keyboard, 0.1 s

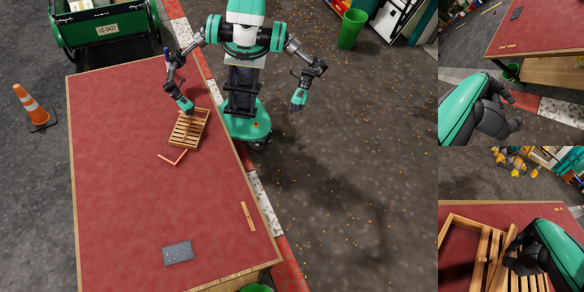R -207 1478 1257, 5 100 -4, 84 -6 -54, 0, tips 15 37 125, 16 56 126, 7 44 65, -10 42 58, -21 41 52. L 388 1318 1142, -1 100 0, 46 0 89, 14, tips 15 -26 124, 15 -67 126, 6 -43 75, -10 -40 66, -21 -39 59. Base. Camera 1579, -1 83 56, 100 2 0

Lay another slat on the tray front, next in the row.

R> d3 f1 w12 q4
